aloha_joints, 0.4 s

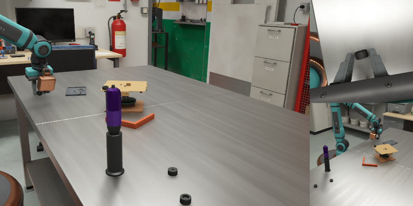R joints -20 -13 133 17 58 93, 439 197 20, -4 26 -97, 99 14 0, 33. Base. Camera 196 -1273 398, 49 82 -29, 86 -51 2
[-0.347, -0.224, 2.316, 0.302, 1.020, 1.619, 0.30, 0.000, 0.000, 0.000]

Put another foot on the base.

[-0.549, -0.183, 2.264, -0.124, 1.109, 2.034, 0.30, 0.000, 0.000, 0.000]
